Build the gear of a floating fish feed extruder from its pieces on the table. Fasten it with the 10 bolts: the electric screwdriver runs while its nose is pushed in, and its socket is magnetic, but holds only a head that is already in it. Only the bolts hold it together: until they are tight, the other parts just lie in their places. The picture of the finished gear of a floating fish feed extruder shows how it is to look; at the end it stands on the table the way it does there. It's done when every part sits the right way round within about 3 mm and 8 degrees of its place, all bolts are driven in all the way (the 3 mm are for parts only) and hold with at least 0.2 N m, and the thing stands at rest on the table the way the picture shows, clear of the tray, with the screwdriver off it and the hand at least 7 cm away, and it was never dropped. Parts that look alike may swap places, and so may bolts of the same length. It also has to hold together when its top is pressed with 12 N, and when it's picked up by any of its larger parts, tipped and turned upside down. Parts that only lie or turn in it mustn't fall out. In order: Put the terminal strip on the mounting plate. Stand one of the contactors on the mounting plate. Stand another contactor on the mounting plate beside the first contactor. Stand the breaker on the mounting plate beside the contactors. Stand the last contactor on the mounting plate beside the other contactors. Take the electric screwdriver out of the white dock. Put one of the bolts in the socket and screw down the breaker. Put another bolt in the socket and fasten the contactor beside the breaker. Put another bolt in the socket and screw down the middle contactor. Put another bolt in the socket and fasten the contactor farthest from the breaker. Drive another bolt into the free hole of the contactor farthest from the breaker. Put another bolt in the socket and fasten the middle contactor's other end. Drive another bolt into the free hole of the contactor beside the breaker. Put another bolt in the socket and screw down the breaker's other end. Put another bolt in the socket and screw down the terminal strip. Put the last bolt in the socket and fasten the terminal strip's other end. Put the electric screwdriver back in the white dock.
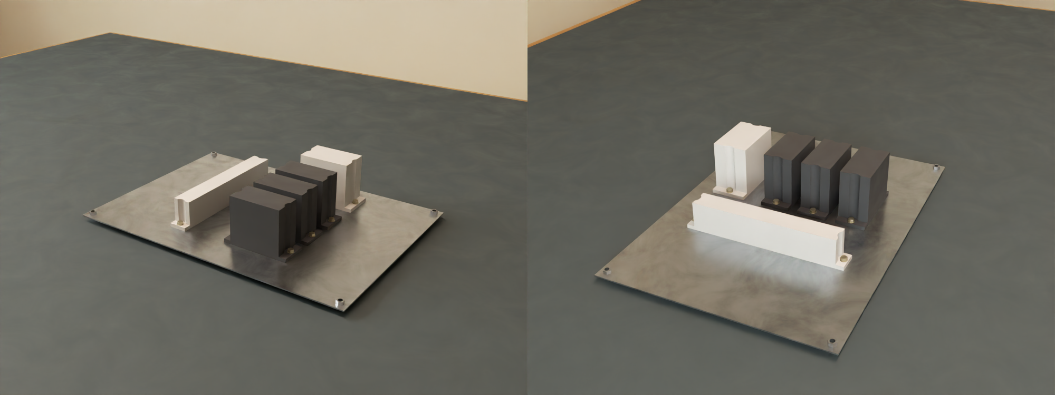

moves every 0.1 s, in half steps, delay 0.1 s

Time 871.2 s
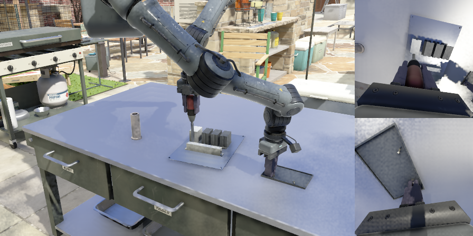C522 R575652496497600504424500435001e519554457 L511617559503600507590500456034e547505601

L498506499
hold
hold
L499504502
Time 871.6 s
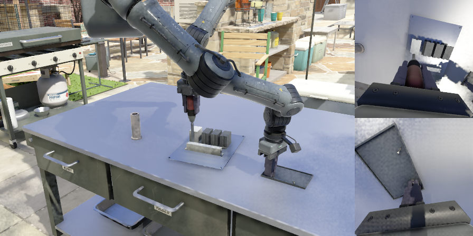C522 R574652496497600504424500435001e519554457 L511617559503600507590500456034e547505601

R496502501
R496490499 L498506501
R498476499 L498506499
R502468501
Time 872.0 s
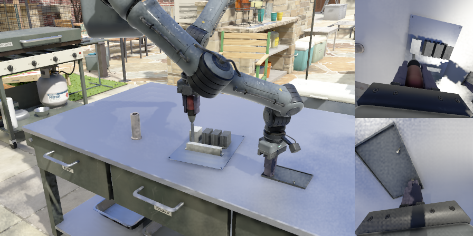C522 R574651496497600504424500435001e519554455 L511617559503600507590500456034e547505601

R500468500
R498468501500498500500
R495466503503494497500
R485472502510482486500
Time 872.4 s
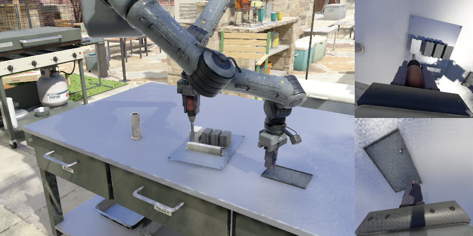C522 R574643497497600504425501434001e519552451 L511617559503600507590500456034e547505601

R473480499517468474500
R465486499519460466500
R465490501520456462500
R466492503518456457500
